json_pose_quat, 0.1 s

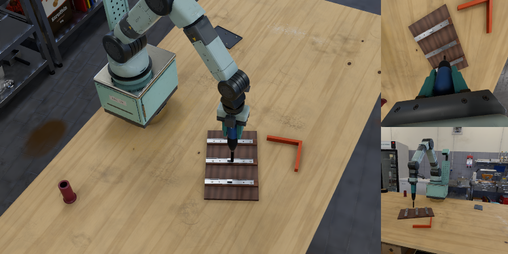R 458 -101 218, 0 -1 -100, 98 21 0, 36. Camera 917 -1001 1465, -37 53 -77, 86 51 -6
{"arm": {"position": [0.458, -0.101, 0.218], "rotation": [0.002, 0.630, 0.777, -0.004], "gripper": 0.036}}

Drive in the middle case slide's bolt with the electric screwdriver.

{"arm": {"position": [0.478, -0.076, 0.208], "rotation": [0.004, 0.638, 0.770, -0.002], "gripper": 0.000}}
